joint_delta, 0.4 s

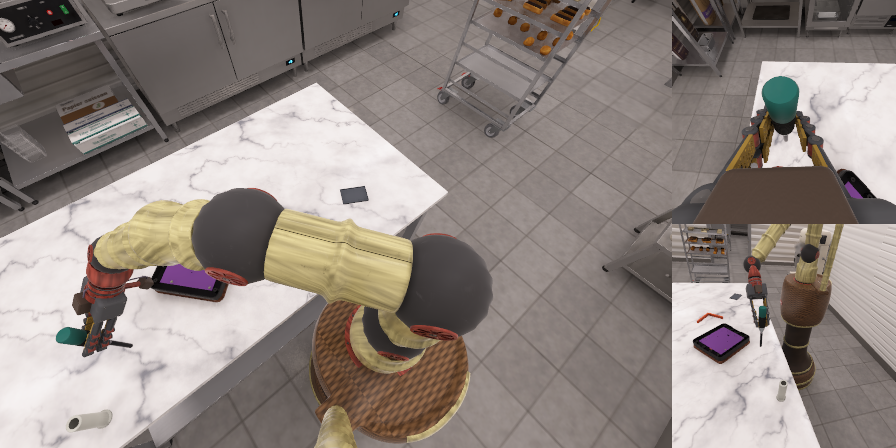R joints -38 -1 74 56 62 42 -103, 457 550 312, -8 69 -72, 99 10 -1, 33. Torso joints 330. Base. Camera 28 156 1043, 38 -30 -87, -62 -78 1

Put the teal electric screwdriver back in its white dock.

R409588436439482469580487 B500500500
